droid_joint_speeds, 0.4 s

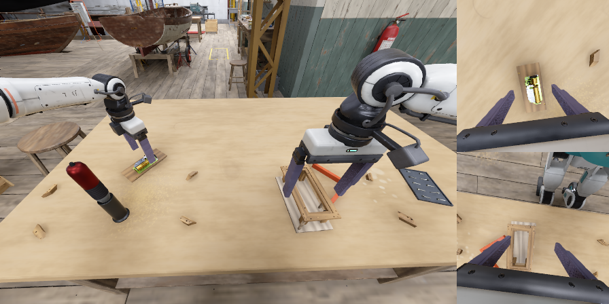R joints 103 55 -90 122 -78 95 -112, 370 -215 922, 0 0 -100, 0 100 0, 118. L joints 103 30 -124 57 -68 72 -18, 618 310 827, 6 3 -100, -62 -78 -6, 100. Torso joints 283. Base. Camera 153 -3 1257, 73 -2 -68, -3 -100 0

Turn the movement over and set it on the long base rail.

[0.00, 0.00, 0.00, 0.00, 0.00, 0.00, 0.00, 0.08, -0.05, -0.02, 0.00, -0.05, -0.01, -0.03, 0.02, 0.22, 0.000, 0.000, 0.000, 0.000]
